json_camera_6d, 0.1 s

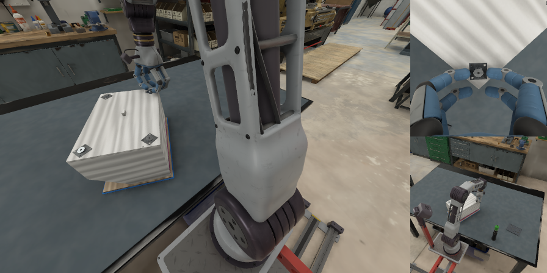R -199 -183 549, -5 75 66, -86 -37 35, 24, tips 18 -20 131, 18 20 130, -18 20 131, -18 -20 131. Base. Camera 426, 0 -70 -72
{"arm": {"position": [-0.199, -0.183, 0.549], "rotation": [-0.508, 0.555, -0.659, -0.860, -0.368, 0.353], "gripper": 0.024, "thumb": [0.018, -0.020, 0.131], "index": [0.018, 0.020, 0.130], "middle": [-0.018, 0.020, 0.131], "ring": [-0.018, -0.020, 0.131]}, "base": [0.000, 0.000, 0.000]}

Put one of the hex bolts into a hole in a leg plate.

{"arm": {"position": [-0.198, -0.187, 0.546], "rotation": [-0.512, 0.553, -0.658, -0.858, -0.370, 0.356], "gripper": 0.024, "thumb": [0.018, -0.021, 0.131], "index": [0.018, 0.020, 0.131], "middle": [-0.018, 0.019, 0.130], "ring": [-0.018, -0.019, 0.131]}, "base": [0.000, 0.000, 0.000]}
